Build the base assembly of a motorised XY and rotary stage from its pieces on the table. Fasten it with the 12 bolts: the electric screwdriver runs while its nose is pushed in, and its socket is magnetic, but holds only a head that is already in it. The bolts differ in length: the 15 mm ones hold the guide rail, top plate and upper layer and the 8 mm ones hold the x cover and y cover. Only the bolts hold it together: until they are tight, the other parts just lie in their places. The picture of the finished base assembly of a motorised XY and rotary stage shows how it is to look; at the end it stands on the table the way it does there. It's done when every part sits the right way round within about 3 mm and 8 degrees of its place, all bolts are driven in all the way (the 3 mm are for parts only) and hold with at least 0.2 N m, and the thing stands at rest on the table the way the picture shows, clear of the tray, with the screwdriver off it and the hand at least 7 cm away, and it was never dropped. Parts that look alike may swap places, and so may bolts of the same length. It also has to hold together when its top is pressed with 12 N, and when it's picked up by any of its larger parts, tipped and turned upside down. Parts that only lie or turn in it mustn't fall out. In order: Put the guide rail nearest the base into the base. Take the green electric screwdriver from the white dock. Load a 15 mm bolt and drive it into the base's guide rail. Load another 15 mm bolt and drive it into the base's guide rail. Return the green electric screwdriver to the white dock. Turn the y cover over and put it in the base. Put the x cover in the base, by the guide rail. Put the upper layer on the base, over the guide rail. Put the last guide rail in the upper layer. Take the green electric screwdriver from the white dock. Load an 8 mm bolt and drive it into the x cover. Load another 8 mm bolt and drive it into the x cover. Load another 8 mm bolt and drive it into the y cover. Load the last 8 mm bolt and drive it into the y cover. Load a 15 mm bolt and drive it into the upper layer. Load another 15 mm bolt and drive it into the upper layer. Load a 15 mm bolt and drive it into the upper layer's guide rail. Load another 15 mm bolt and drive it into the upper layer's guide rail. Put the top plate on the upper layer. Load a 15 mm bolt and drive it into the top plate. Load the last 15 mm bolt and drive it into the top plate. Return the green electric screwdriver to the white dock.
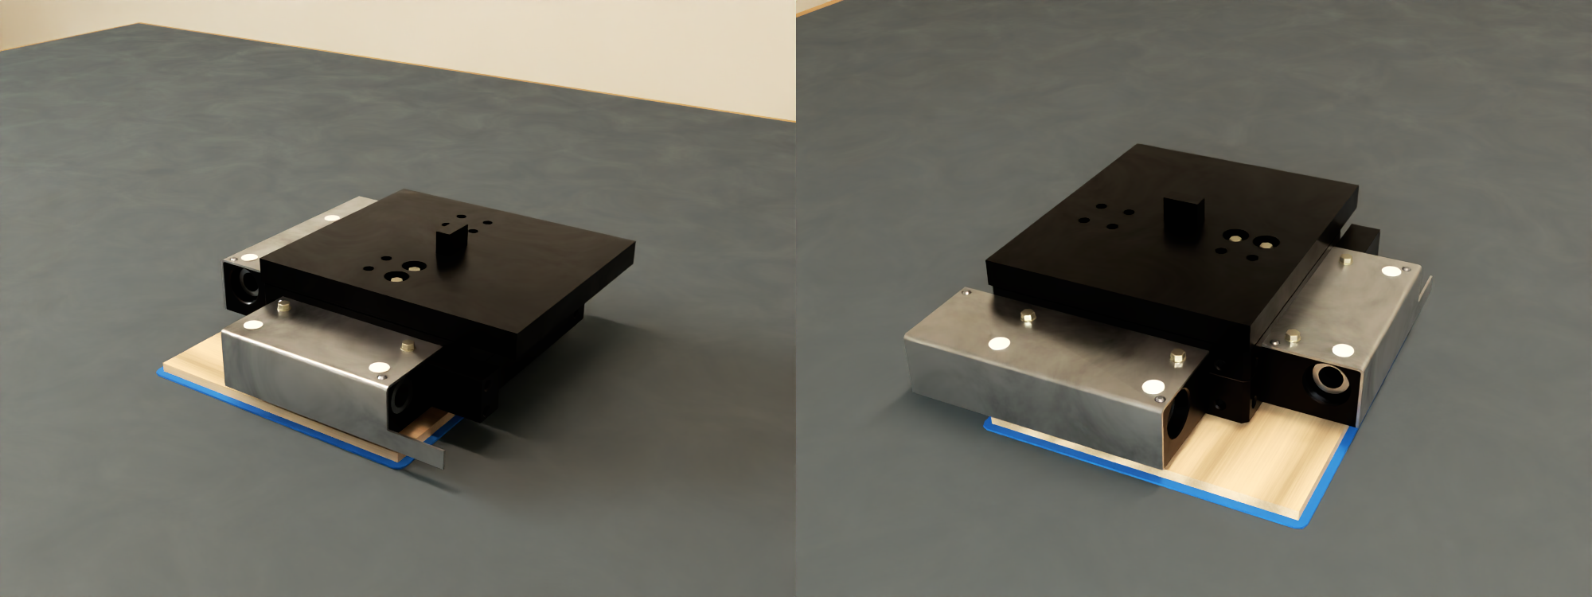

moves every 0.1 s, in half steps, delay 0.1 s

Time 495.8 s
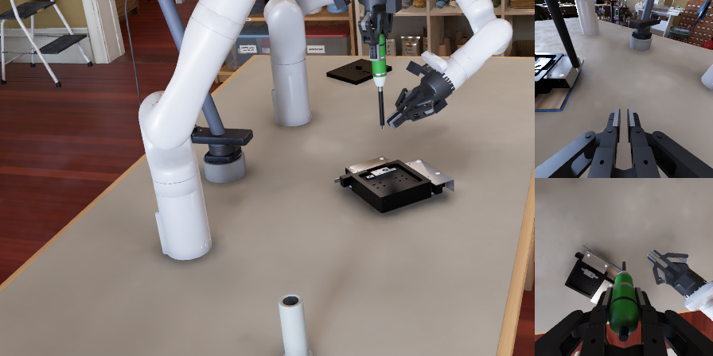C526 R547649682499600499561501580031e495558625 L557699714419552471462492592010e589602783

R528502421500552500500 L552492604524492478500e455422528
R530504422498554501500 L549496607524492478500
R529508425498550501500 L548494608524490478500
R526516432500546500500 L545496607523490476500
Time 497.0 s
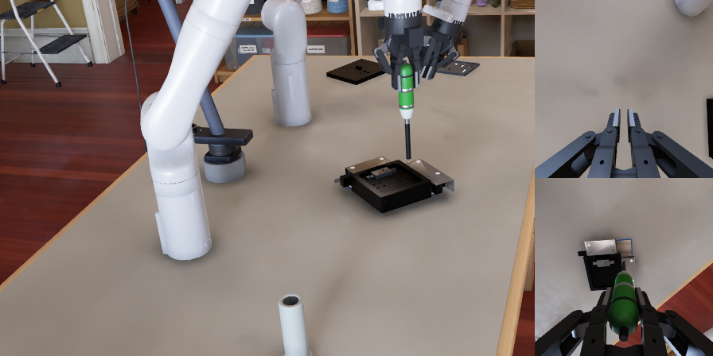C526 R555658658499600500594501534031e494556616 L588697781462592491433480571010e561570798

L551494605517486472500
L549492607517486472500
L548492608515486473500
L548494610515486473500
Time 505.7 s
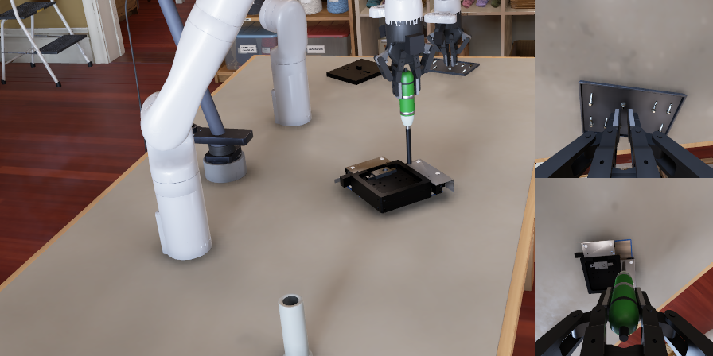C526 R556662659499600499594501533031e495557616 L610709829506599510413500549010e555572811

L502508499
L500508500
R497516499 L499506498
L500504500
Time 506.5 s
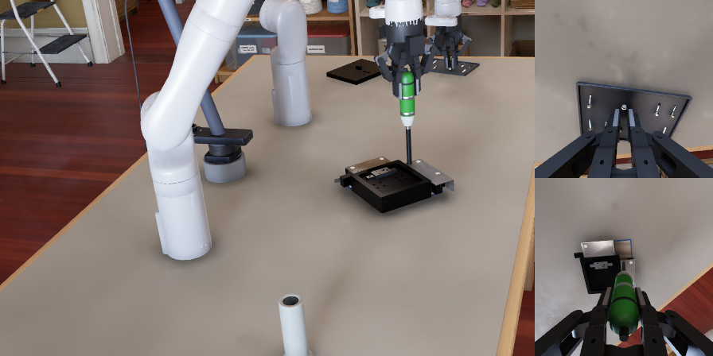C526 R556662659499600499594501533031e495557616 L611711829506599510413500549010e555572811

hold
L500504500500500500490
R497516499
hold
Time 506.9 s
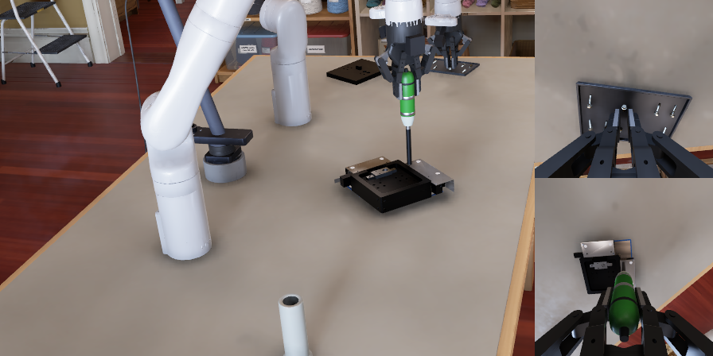C526 R556662659499600500594501533031e495557616 L611711829506599510413500549010e555572811

hold
hold
hold
hold
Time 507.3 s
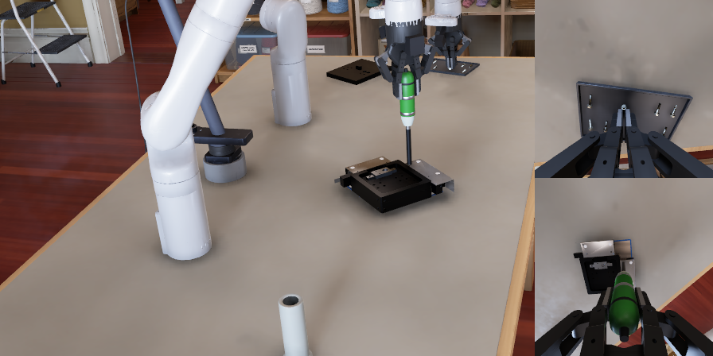C526 R556662659499600500594501533031e495557616 L611711829506599510413500549002e555572811

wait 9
L498502501
R499514498 L498500501
R499504498 L498492501
R497492499 L498480501
R496476500 L498462494500502500500
R495462504 L494450483498502505500
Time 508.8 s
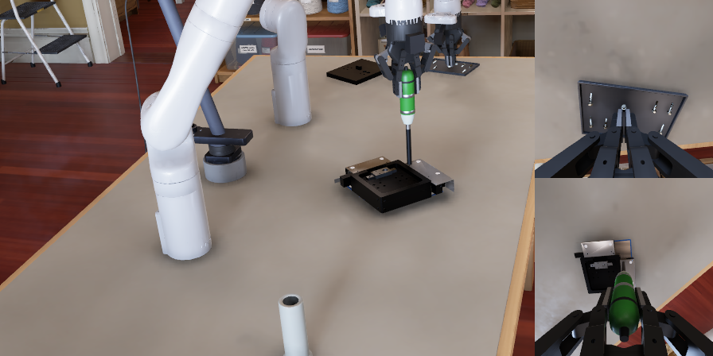C526 R556661659500600500594500533031e494556616 L610707829506599510413500550002e553570810

R494452513 L482448464495504510500
R491462523 L472454442492508518500e492478473
R487476528 L462470422490512523500
R489478532 L456482408488514526500
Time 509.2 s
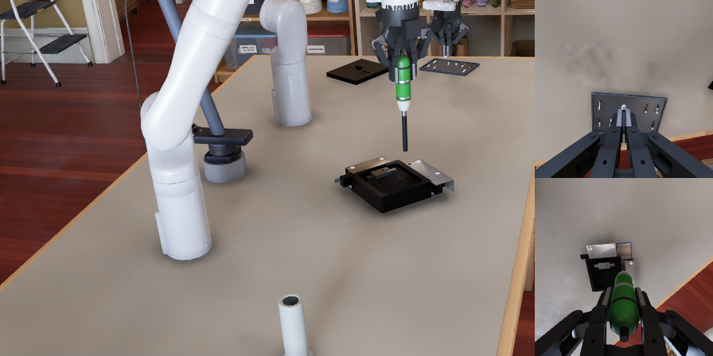C526 R554653662499600500594501533031e492555618 L605698818496600505416493555002e550565805

R488484535 L451494399487516528500
R486486535 L448498396485516529500
R486490535 L444502397485514529500
R488492537 L444502397485514527500
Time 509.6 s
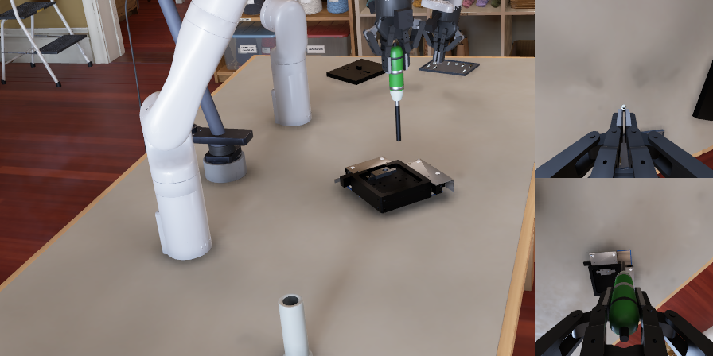C526 R551650669499600500594501533031e492555620 L596697800479598499424485563002e553566802

R488494537 L446502392482514526500
R486494537 L446502392482514526500
R483494539 L448502391482514526500
R483494539 L448502391482514526500
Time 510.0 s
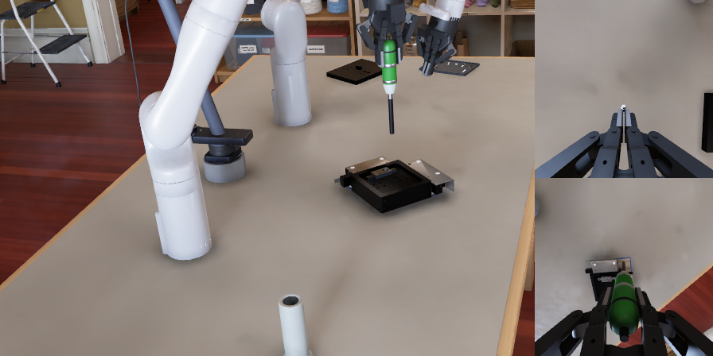C526 R548649677499600500594501533031e492556625 L583697775459591490436479574002e561570797

R483492539 L449502395480512527500
R485490538 L448504398480512525500
R484492538 L448502398480512525500
R486492537 L447500394480512525500
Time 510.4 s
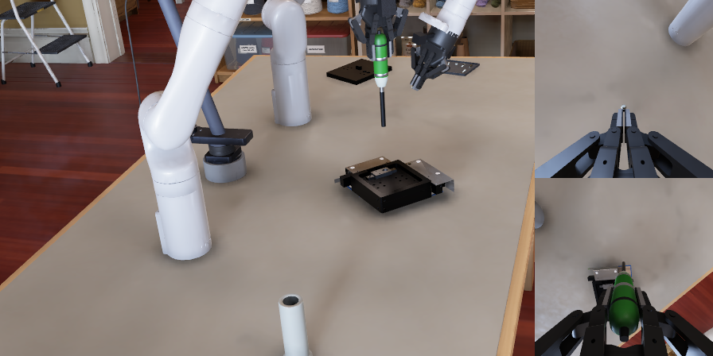C526 R545648684499600500594501533031e492556628 L574697756445582484445479581002e567575794

R486494537 L448500396479510523500
R486496535 L448502396477508524500
R486500535 L448500396477508524500
R485502534 L445500395477510524500e547558467
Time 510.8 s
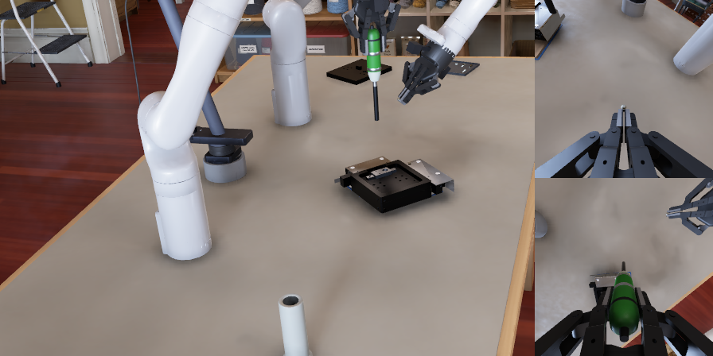C526 R542647692499600500594501533031e492557633 L563697734430568477455483588002e577585790

R484506532 L445500395476508522500
R489510528 L443504395474506523500
R493518522 L447512405476506522500
R496526512 L447524417477506519500
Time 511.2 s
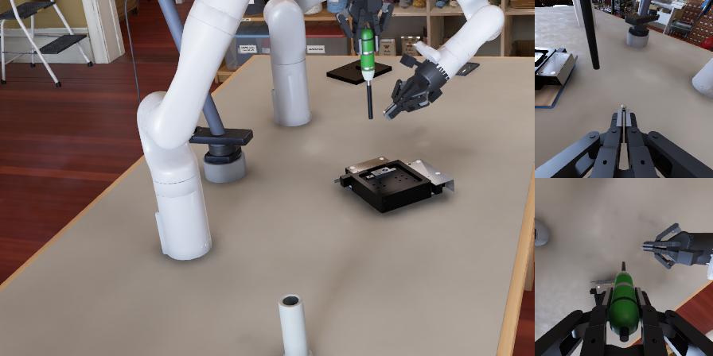C526 R540649698499600500594501533031e492559637 L551698713419551472463492592002e587598783

R496534506500498500500 L458536439480504516500
R499536503 L470544460485500512500
R500532500 L483542479492500507500
R500524500 L493532492
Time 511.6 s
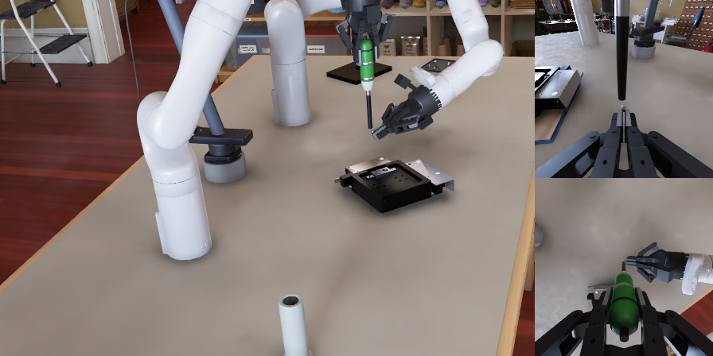C526 R539656700499600499594501534031e493560638 L543705701413538469466499594002e594616777

R500514500 L501518497
L502510499
R500502500
hold
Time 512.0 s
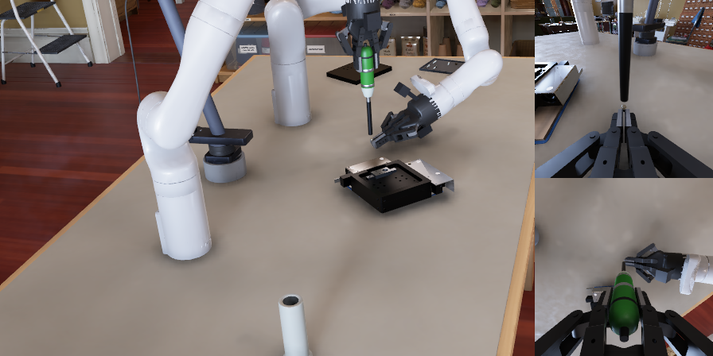C526 R539659699499600500594501534031e494561638 L543709700413538469466500594002e596621776

R500498500
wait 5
R500502500
R503506501
R502508499
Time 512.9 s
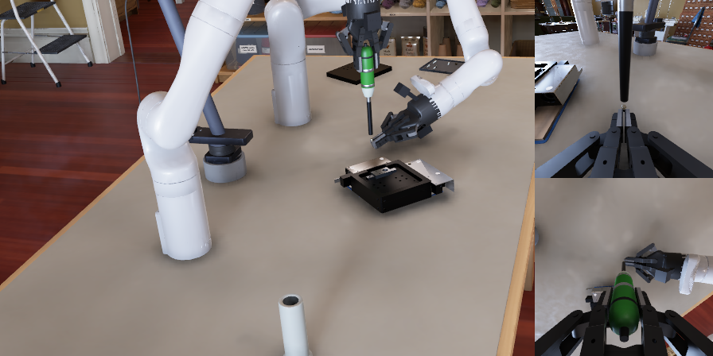C526 R539660699499600500594501534031e494561638 L543709700413538469466500594002e596621776

R502508499
R500504500
R500502500
hold
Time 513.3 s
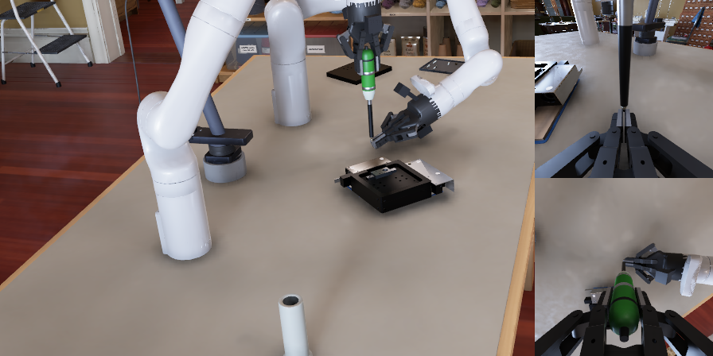C526 R539661699499600500594501534031e495561638 L543709700413538469466500594002e596621776

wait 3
R500500500
R498504501
R498506501
hold
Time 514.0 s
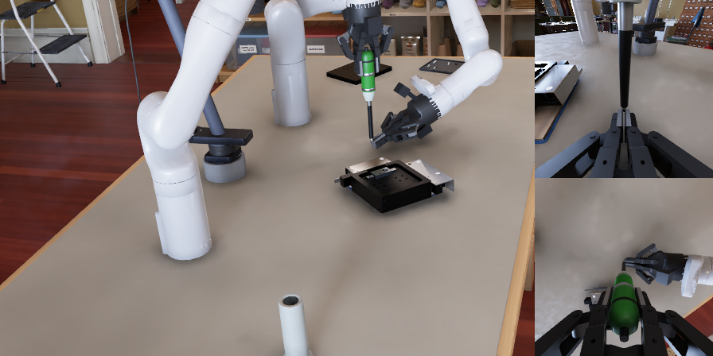C526 R539662700499600500594501534031e495561639 L543709700413538469466500594002e596621776

L500498500
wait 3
R500500500500498500500
R500500500500480500500
R501500497500460500500
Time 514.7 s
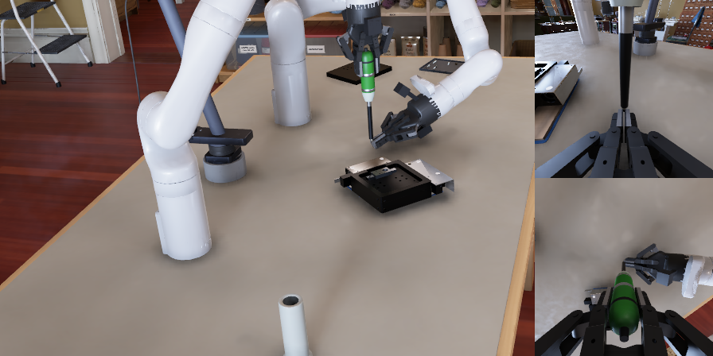C526 R539662700499600500594501534031e495561639 L543709700413538469466500594002e596621776

R501502497500446500500
R501500497500444500500
R500500500500444500500
R500498500500448500500
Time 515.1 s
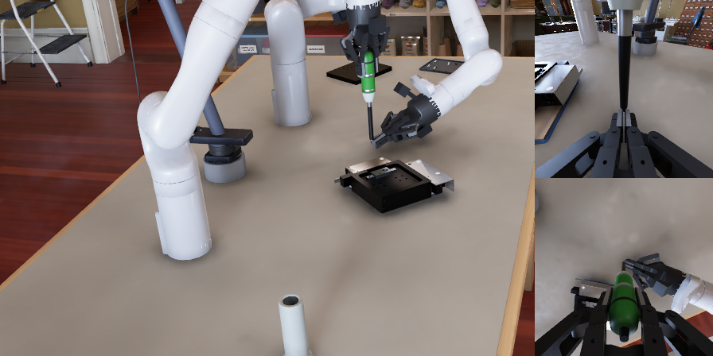C526 R539663699500600499574501568031e498562636 L543708700413538469466500594002e596621776

R502498499498478501500
R502498499498510501500
R499498498500518500500
hold
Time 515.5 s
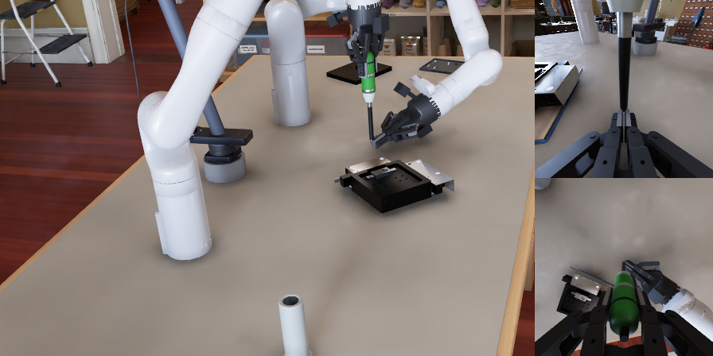C526 R540663699499600499565501576031e499563636 L543708700413538469466500594002e596621776

hold
R500498500
hold
L501500502500500500514
R500498500497500499500 L500502500500500500504
hold
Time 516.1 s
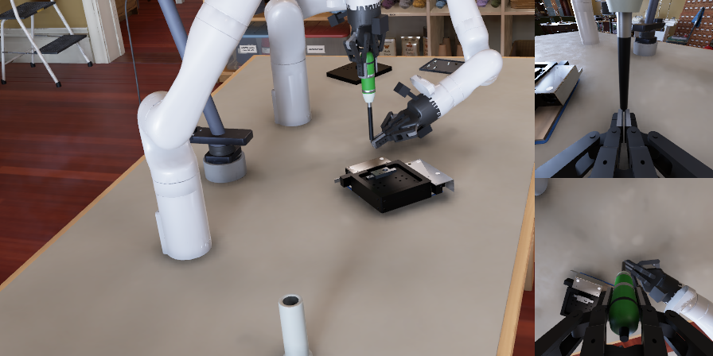C526 R539663699499600500567500574031e498563635 L543708700413538469466500594002e596621776

hold
hold
hold
hold
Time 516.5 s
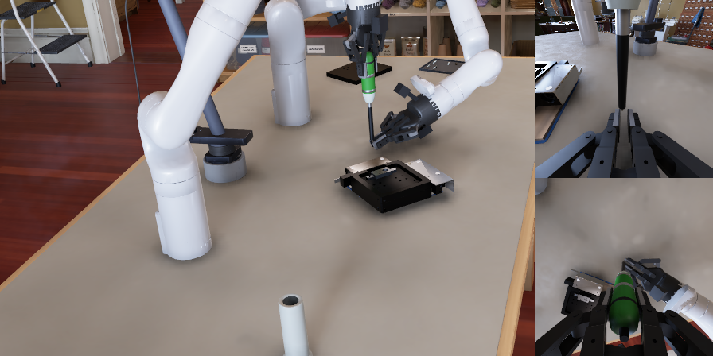C526 R539663699500600499567501574031e498563636 L543709700413538469466500594010e596621776

hold
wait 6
R500492500
R500484500
R500466500
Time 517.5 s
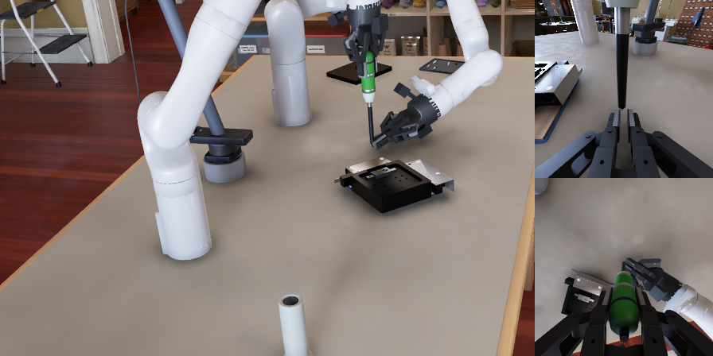C526 R539662699500600499567501574031e498563636 L543709700413538469466500594010e596621776

R501454502
R501458502
R501474502
hold
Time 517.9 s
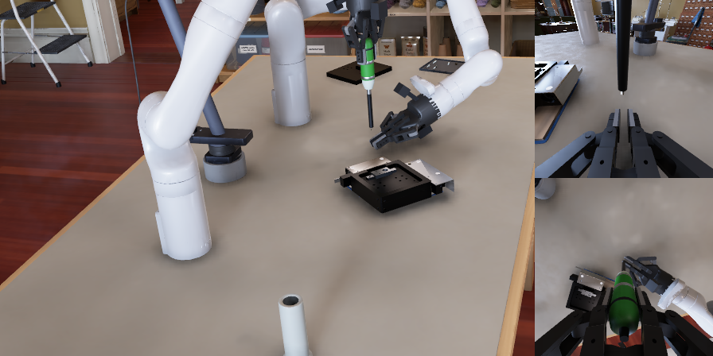C526 R539654699500600499567501574031e496561636 L543709700413538469466500594010e596621776

R501494502
hold
hold
hold
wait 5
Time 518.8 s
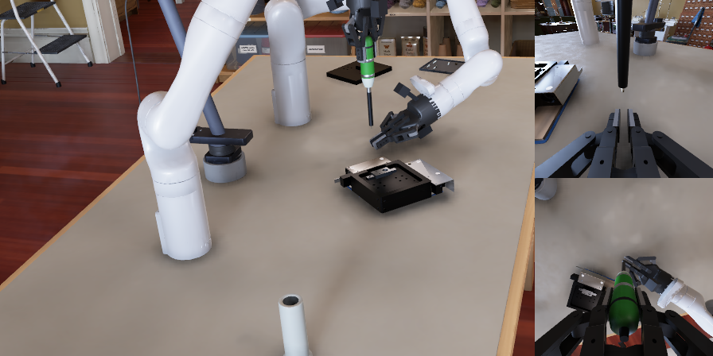C526 R539654699500600499567501574031e496561636 L543709700413538469466500594010e596621776

hold
hold
R501496497 L503498501
R500494496 L505496502
R506484487500504500500 L513492506
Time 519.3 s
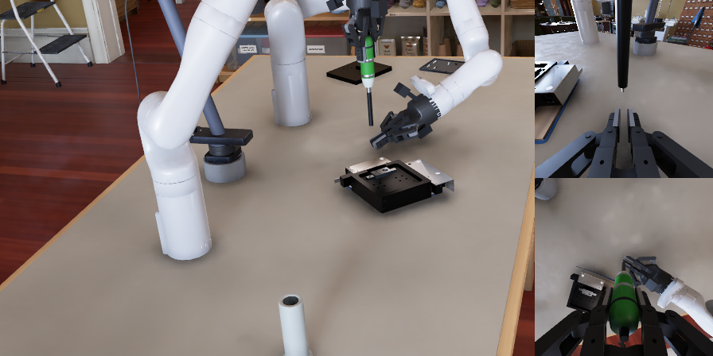C526 R539654699500600499567501574031e496561636 L543709700413538469466500594010e596621776

R512478474501508502500 L521488511502498499500
R524474446502514499500 L534482521511494500500
R532478421500518500500 L539482530520490501500
R537484405500522500500 L541482540533486502500e485446499
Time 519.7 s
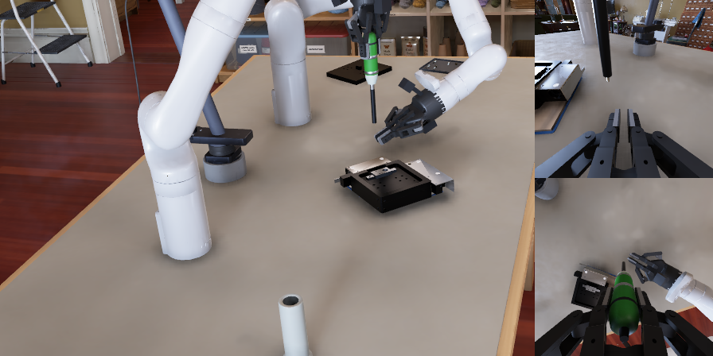C526 R542650694500600499571501570031e495559632 L547706703413539468464497593010e595618778

R539492400501524502500 L538486550542482503500
R543498394500526500500 L538484554548476501500
R545500393500526500500 L537486559549474500500
R545504393500526500500 L537484559548474503500
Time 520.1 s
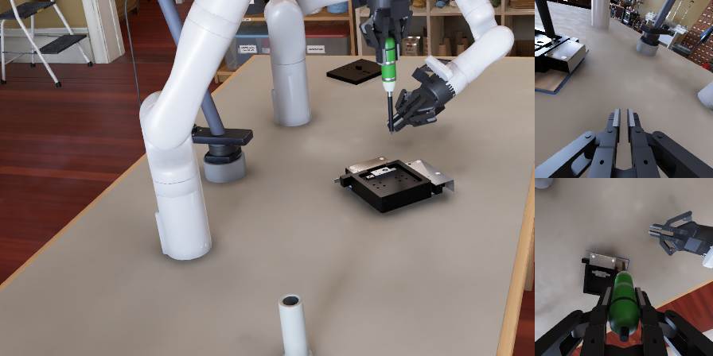C526 R550648673499600500582501557031e493556621 L555703713417546469453471583010e591606779

R543508394500526500500 L537488559548472503500
R538514402500524500500 L537492557548470501500
R536520416500520500500 L537492557548470501500
R529528435498516501500 L534494560546468502500
